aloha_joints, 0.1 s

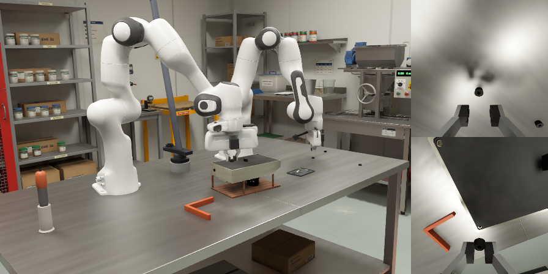R joints 18 5 15 141 -2 33 65, 463 -99 919, 1 1 -100, 50 86 1, 14. L joints -30 14 -11 158 14 9 -9, 333 624 809, 0 0 -100, -71 70 0, 28. Camera 1541 -1150 1297, -75 64 -19, 65 76 -3
[-0.518, 0.237, -0.187, 2.752, 0.253, 0.163, -0.161, 0.35, 0.307, 0.094, 0.265, 2.469, -0.043, 0.577, 1.132, 0.17]

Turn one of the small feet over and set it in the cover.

[-0.520, 0.237, -0.184, 2.753, 0.256, 0.162, -0.164, 0.35, 0.308, 0.116, 0.261, 2.467, -0.054, 0.559, 1.139, 0.00]
